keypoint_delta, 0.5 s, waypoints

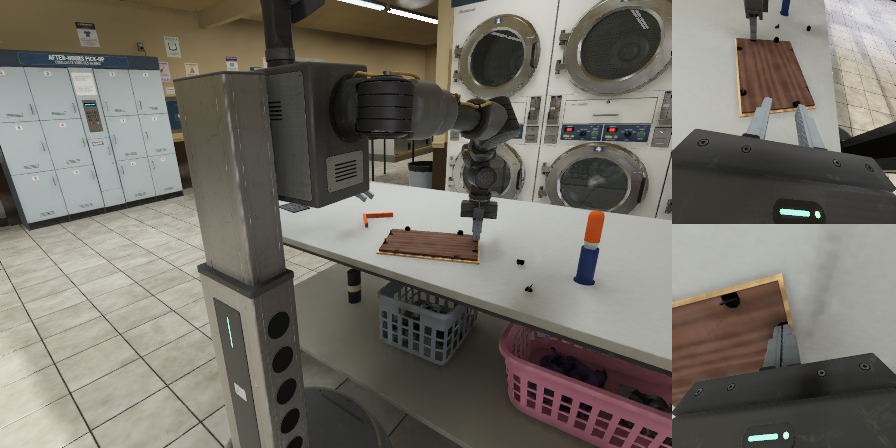R 455 459 1135, 0 100 0, 93 0 -36, 0. L 96 336 1270, 66 50 -56, -65 0 -76, 34. Base. Camera 492, -2 32 95, 100 5 0

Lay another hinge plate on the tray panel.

R500499499487501505513501495 L501500501500499498500500498 B500500501
